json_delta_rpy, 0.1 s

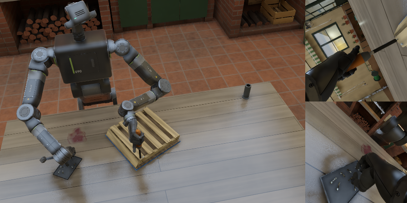R 425 -172 19, -5 0 -100, -100 -3 5, 2, tips 17 34 106, 18 60 108, 6 44 74, -10 40 66, -21 39 59. L 548 269 205, 58 76 -29, -78 62 5, 0, tips 65 -96 78, 21 -31 76, 6 -28 64, -11 -28 59, -28 -41 71. Base. Camera 1534 163 1415, -72 10 -68, 18 98 -4

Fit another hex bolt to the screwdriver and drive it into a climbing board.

{"left": {"position": {"x": 0.6, "y": 0.5, "z": -3.0}}}
